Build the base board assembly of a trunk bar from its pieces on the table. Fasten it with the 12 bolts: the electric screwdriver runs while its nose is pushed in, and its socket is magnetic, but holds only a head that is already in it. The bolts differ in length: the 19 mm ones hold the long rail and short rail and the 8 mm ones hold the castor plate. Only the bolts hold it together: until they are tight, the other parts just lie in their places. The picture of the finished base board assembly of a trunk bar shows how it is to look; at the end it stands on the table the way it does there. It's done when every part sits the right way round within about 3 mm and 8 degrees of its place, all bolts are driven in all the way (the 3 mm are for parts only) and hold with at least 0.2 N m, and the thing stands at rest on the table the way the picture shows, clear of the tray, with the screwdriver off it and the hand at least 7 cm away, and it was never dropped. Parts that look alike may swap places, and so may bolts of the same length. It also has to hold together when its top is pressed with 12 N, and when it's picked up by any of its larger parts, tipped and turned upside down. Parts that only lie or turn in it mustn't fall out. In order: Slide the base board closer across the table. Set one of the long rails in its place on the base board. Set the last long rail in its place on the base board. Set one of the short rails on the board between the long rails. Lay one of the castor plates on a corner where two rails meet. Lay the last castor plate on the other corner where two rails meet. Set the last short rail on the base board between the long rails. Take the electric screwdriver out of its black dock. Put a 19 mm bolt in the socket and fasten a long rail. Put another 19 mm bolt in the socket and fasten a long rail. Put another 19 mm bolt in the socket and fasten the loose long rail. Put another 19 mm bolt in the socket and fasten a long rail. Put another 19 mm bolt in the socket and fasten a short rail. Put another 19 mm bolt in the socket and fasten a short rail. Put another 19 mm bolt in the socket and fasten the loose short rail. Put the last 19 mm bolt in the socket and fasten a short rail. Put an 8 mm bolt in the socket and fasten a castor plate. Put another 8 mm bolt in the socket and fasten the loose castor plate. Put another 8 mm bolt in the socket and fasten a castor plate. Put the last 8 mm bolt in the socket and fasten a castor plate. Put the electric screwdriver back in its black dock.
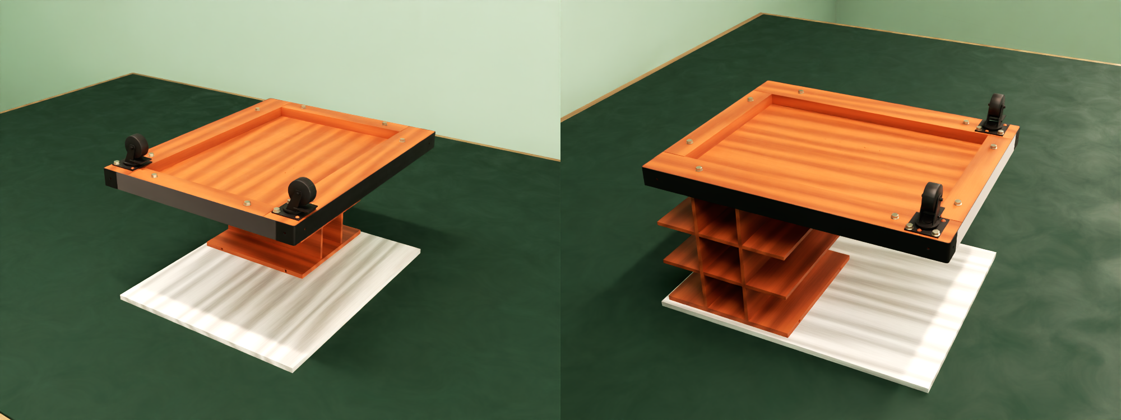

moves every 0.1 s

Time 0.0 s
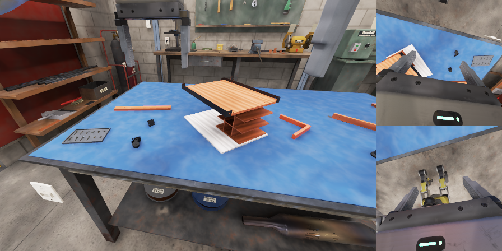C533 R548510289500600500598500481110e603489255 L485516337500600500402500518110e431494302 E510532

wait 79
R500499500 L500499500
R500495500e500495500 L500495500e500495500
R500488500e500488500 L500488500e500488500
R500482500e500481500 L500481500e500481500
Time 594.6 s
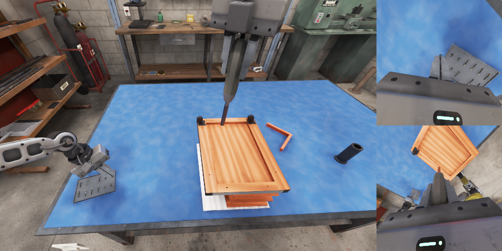C546 R523540327500600500583500445030e585497293 L430639322541591499425533443002e381552266 E500545

R457515489501486500500 L555496500488479473500
R456515490500487500500 L554497499485480473500
R454517491500487500500e465503511 L554498498483481472500
R455521491500487500500 L553496499482483473500
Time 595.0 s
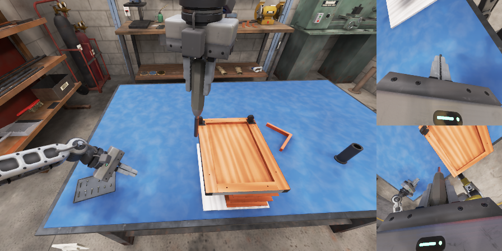C546 R507546323500600501592500460030e572498298 L450637322570572499456541420002e385562267 E500545

R459525491500488500500 L553493499481485473500
R469533493500491501500 L553492499479488473500e524530506
R480540495500493501500 L553494498478490473500
R490545497 L548494498480492476500
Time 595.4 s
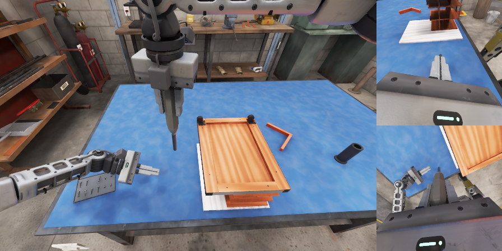C546 R491558320500600501597500475030e561504303 L473635321592539499488525404002e396575269 E500545

R496546499 L540495498482494480500
R499542500500500500500e497517506 L529497500487497485500
R500536502 L519498500491499490500
R500527502 L510499500495499495500
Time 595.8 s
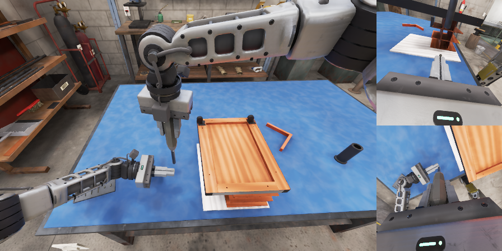C546 R489579320500600501597500478030e559513305 L489633321599511499499501400002e406584270 E500545

R500519501
R500510500
hold
hold
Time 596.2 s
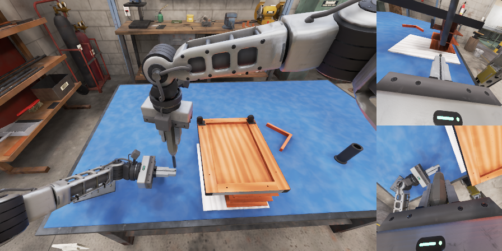C546 R489585320500600501597501477030e559516306 L490633321600510500500500400002e407584270 E500545

hold
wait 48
R500502499
R500507498
R500511498
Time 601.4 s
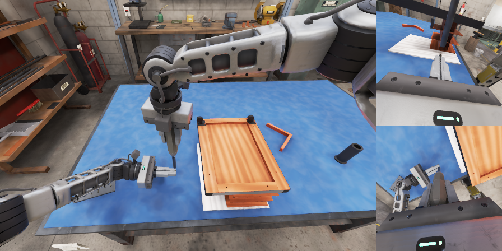C546 R489586320500600501597501477030e559516306 L490633321600510500500500400002e407584270 E500545

R500511499
R500509500
R500507501 L500499500
R500506500
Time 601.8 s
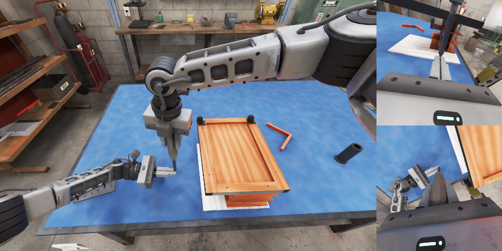C546 R489590320500600501597501478030e558518307 L490633321600510500500500400002e407584270 E500545

R500505500
R500505500
R500506500
R500507500
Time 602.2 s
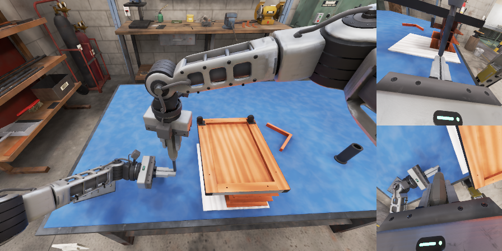C546 R489592320500600500597500478030e558519307 L490634321599511500500500400002e407584270 E500545

R500507500
R500506500
hold
R500502500
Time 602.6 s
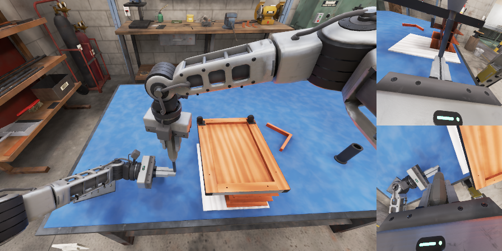C546 R489593320500600500597500478029e557520307 L490634321599511500500500400002e407584270 E500545

R500497500 L501498500500500498500
R500495500
hold
L499500499500500500500
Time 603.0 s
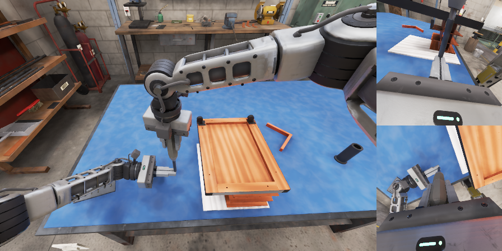C546 R489592320500600501597500478029e558519307 L490633321600509500500500400002e407585270 E500545

hold
L500500500
hold
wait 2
L500500500500500500515
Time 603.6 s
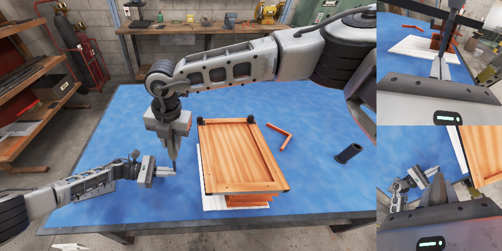C546 R489592320500600500597500478029e558519307 L490633321600509500500500400002e407585270 E500545

L500500500500500500510
hold
hold
hold
hold
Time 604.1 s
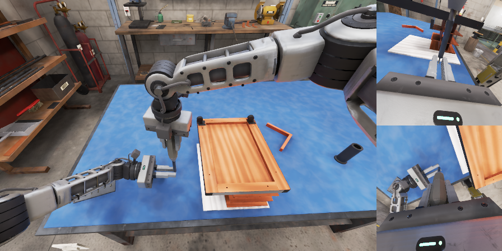C546 R489592320500600501597500477029e558519307 L490633321600509500500500400012e407585270 E500545

hold
hold
hold
hold
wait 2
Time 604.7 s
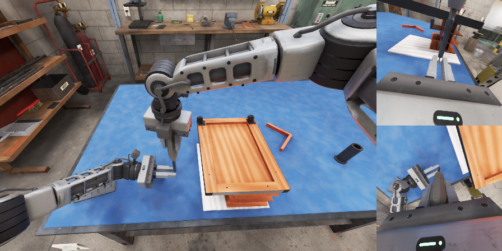C546 R489592320500600501597501477029e558519307 L490633321600509500500500400012e407585270 E500545

hold
hold
hold
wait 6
R499494500 L494500500
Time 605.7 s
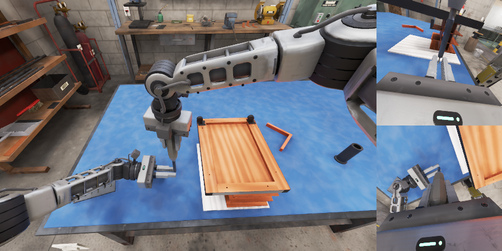C546 R489592320500600501597501477029e558519307 L490633321600509500500500400012e407585270 E500545

R499486500 L485499500501500501500
R499478500 L471499501505501505500
R500473500 L459500502510502511500
R500464500 L453501502517504518500
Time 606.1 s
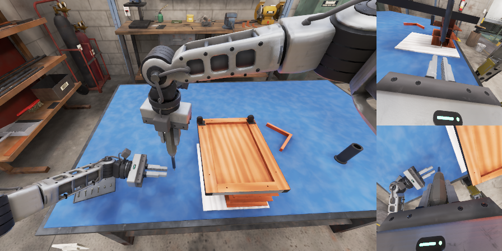C546 R489584320500600501597500477029e558515306 L479633321599517499498507400012e401580269 E500545

R500455499e501476493 L452502502522506524500e465465496
R499450499 L453502502524509527500
R500450500 L454502502523512528500
R509456499 L454502501522515528500
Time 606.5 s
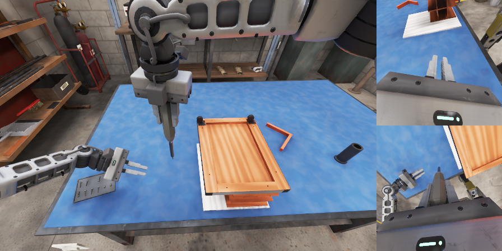C546 R488567320500600501597501477029e559506303 L461633322588548500482533407012e387566267 E500545

R521464497 L452501501521517528500
R535477494 L452501502518519529500
R543489492 L454501503516520529500
R548498492e546498488 L454501503514522528500
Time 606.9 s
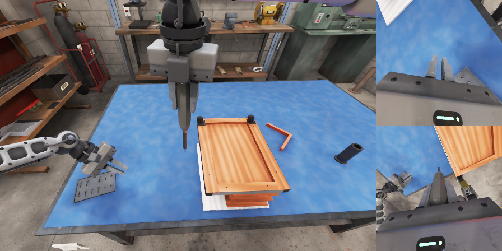C546 R499554318499600501597501478029e572501300 L441634323560580499444542429012e382554266 E500545

R550501494 L452500502512524528500
R550502494 L452499501509525529500
R549503494 L452499501507526529500
R548502494 L460502502504522524500
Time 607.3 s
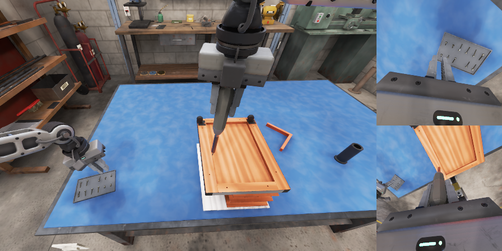C546 R522555315499600501597501478029e592504293 L418634324518598499407516466012e380548266 E500545

R550500494e541507474 L470508501502516517500
R550499493 L482512501500510510500
R549498492 L492512501500504505500
R549499493 L498509500
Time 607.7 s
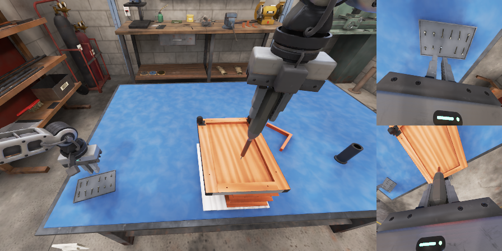C546 R544555312499600501597501478029e609508281 L409638325500600500402500482012e381549268 E500545

R549500494
R547500494 L500501499500500500500
R542500495e521511469
R531500496
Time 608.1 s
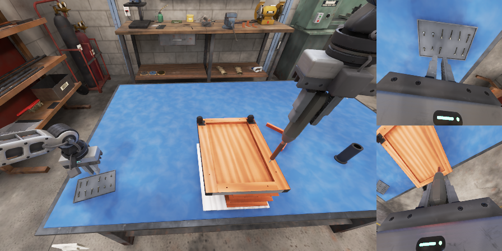C546 R563555309499600501597501478029e621514267 L409639324500600500402500482012e381550268 E500545

R519500497
R510500498
hold
hold
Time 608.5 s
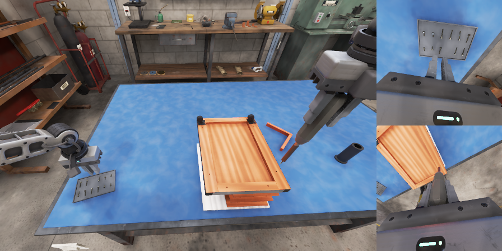C546 R569555308499600501597501478029e623516262 L409638325500600500402500482012e381549268 E500545

hold
hold
hold
hold
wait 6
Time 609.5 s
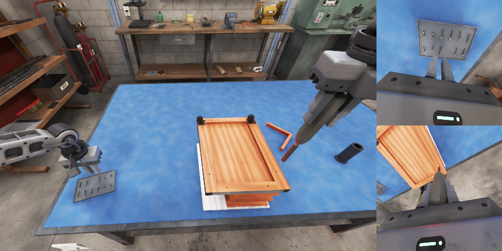C546 R569555308500600501597501478029e623516262 L409638324500600500402500482012e381549268 E500545

hold
hold
hold
hold
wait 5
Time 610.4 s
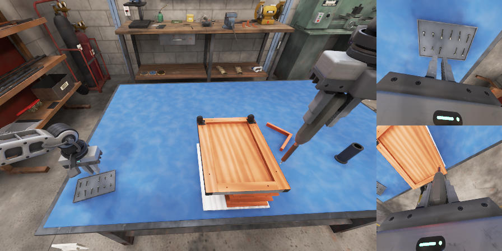C546 R569555308500600501597501478029e623516262 L409638324500600500402500482012e381549268 E500545

hold
hold
hold
hold
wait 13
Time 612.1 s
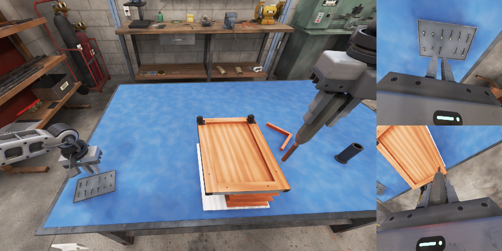C546 R569555308500600501597501478029e623516262 L409638324500600500402500482012e381549268 E500545

hold
R501505499
R501512498
R502515498
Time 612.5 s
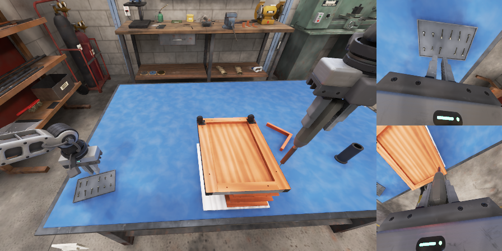C546 R569559308500600501597501478029e624517262 L409638324500600500402500482012e381549268 E500545

R501514497
R501512498
R501509499
R500507500
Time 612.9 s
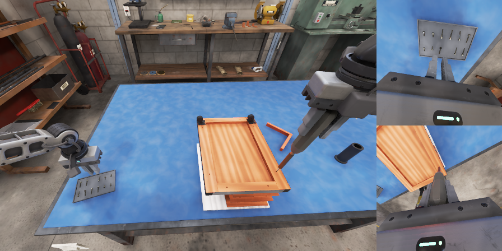C546 R570564307500600501597501478029e624519261 L409638325500600500402500482012e381549268 E500545

R500505500
R500504500
R500503500
R500502500
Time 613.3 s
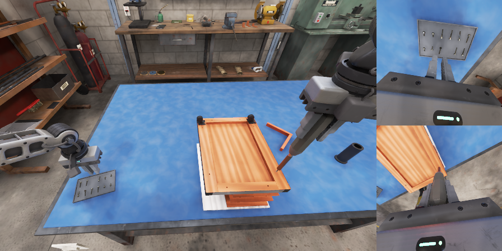C546 R570566307500600501597501478029e625520261 L409638324500600500402500482012e381549268 E500545

hold
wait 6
R500500500
R500502500
R500504500
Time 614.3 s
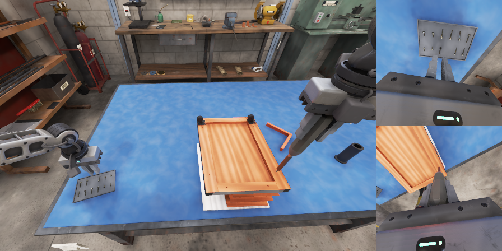C546 R570567307500600501597501478029e625520260 L409638325500600500402500482012e381549268 E500545

R500503500
R500503500
R500503500
R500503500
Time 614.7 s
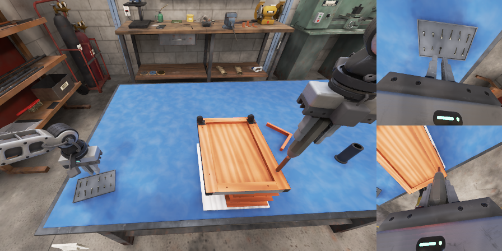C546 R570568307499600501597501478029e625521260 L409638325500600500402500482012e381549268 E500545

R500503500
R500504500
R500505500
hold
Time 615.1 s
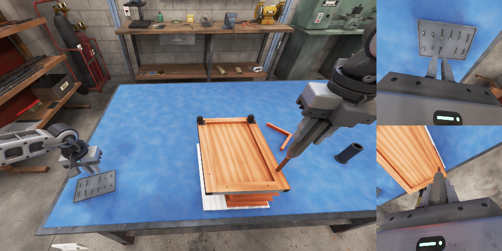C546 R570569307500600501597501478029e625521261 L409639325500600500402500482012e381549268 E500545

R500504500
hold
R501504500
hold
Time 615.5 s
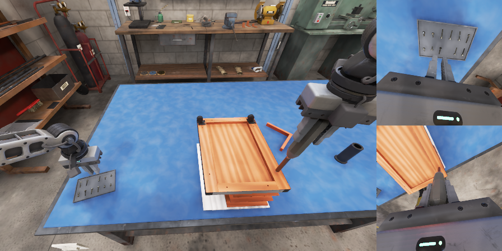C546 R570569307500600501597501478029e625521261 L409639325500600500402500482012e381549268 E500545

hold
hold
R500504500e500521505
R500505500 Le501497502
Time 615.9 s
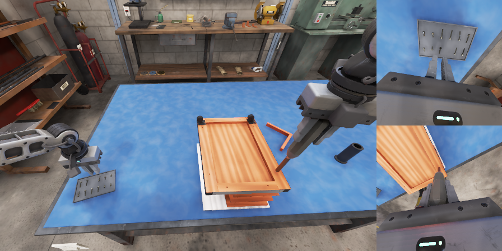C546 R570569307500600501597500478029e625524261 L409638325500600500402500482012e381549268 E500545

hold
hold
R501505501
R501505501 L500500501
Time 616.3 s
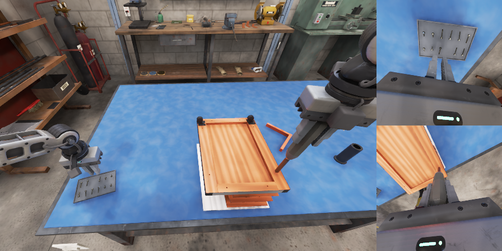C546 R570570307500600501597501478029e625527262 L409639325500600500402500482012e381550268 E500545

hold
R500505500
R500506500
hold
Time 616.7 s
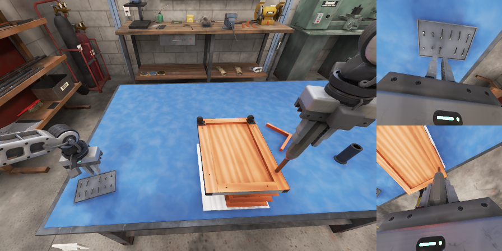C546 R570571307500600501597500478029e625527262 L409639325500600500402500482012e381549268 E500545

hold
hold
hold
hold
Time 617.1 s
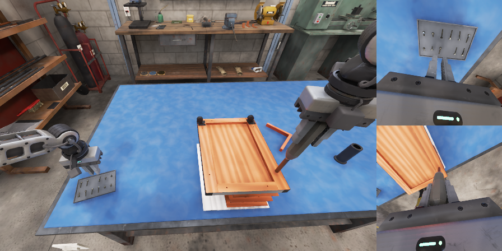C546 R570571307500600501597500478029e625527262 L409639325500600500402500482012e381549268 E500545

hold
hold
hold
hold
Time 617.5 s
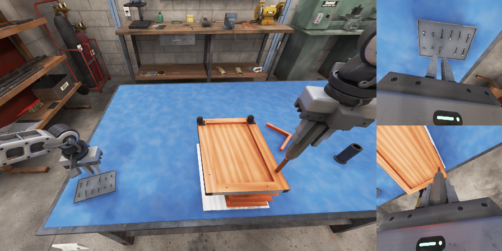C546 R570571307500600501597500478029e625527262 L409639325500600500402500482012e381549268 E500545

hold
R501505500
R501506500
hold
